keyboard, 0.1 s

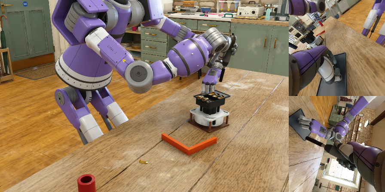R 385 260 1155, 89 39 23, -22 -8 97, 0, tips 64 97 79, 21 34 79, 6 30 68, -11 29 66. L 297 495 1283, -1 100 -2, 53 3 85, 8, tips 18 -30 107, 18 -64 108, 6 -44 74, -10 -40 66. Base. Camera 1254, 0 36 93, 100 0 0

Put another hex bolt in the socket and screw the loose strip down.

L> f1
